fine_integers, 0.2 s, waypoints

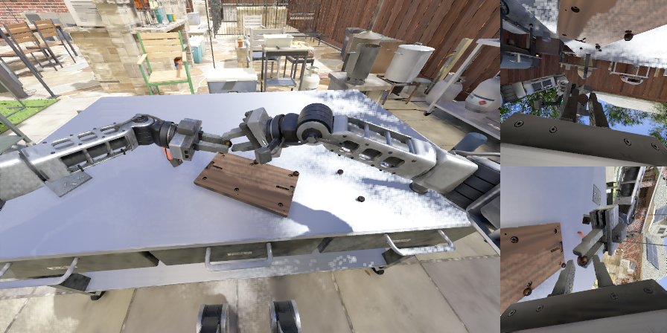R 476 30 180, 40 79 -46, 1 50 86, 33. L 475 49 171, -11 -98 -17, 99 -13 7, 19. Base. Head -2 45. Camera 121 -3 442, 71 -3 -71, -4 -100 0
47596,2998,17997,2949,24040,13803,3304,47517,4891,17063,14632,12092,-11462,1881,0,0,0,-417,7845

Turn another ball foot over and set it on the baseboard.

47600,2966,18006,2953,24038,13800,1870,47516,4894,17063,14630,12091,-11464,1391,-1,1,-4,-415,7844
